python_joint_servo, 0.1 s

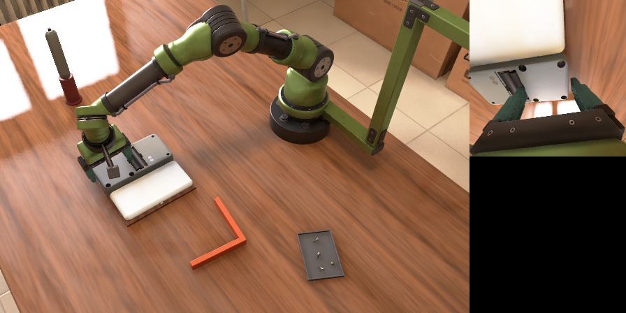R joints -3 50 -19 75 -18 69 60, 501 -133 43, -8 -24 -97, 100 0 -8, 88. Camera 687 625 912, -39 -52 -76, -80 59 0
arm.servo_j([-0.047, 0.871, -0.338, 1.309, -0.322, 1.205, 1.041])
arm.gripper.move(0.088)

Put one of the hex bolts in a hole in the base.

arm.servo_j([-0.048, 0.866, -0.339, 1.308, -0.325, 1.212, 1.037])
